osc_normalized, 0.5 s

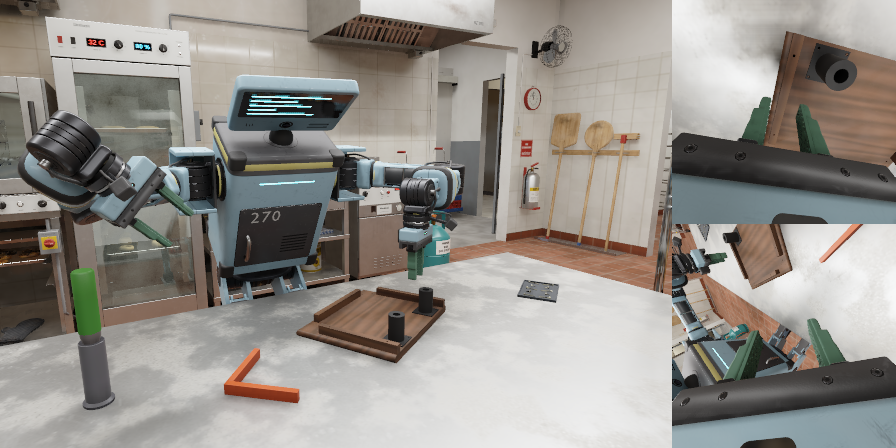R 546 -359 284, -23 69 -69, 24 -64 -73, 56. L 494 217 93, 0 0 -100, 50 -87 0, 32. Base. Camera 1322 -444 421, -87 45 -19, 47 89 -1

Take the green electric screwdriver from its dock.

[0.068, -0.486, 0.003, -0.627, -0.300, 0.209, -0.08, 0.003, 0.002, 0.012, 0.000, 0.000, 0.000, 0.42, 0.000, 0.000, 0.000]
